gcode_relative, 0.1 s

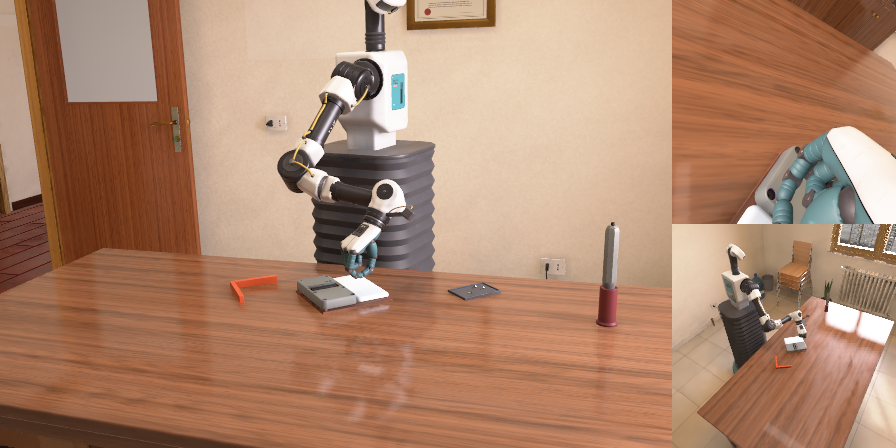R 256 -557 71, 0 -2 -100, -36 -93 2, 0, tips 18 38 106, 20 51 108, 6 44 66, -10 42 58, -21 41 53. Base. Camera 1155 -2002 653, -54 80 -25, 84 55 -4

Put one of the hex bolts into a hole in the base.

G91 G1 X-7.3 Y-7.4 Z0.3 A-0.1 B-0.1 C-3.8 S0.0
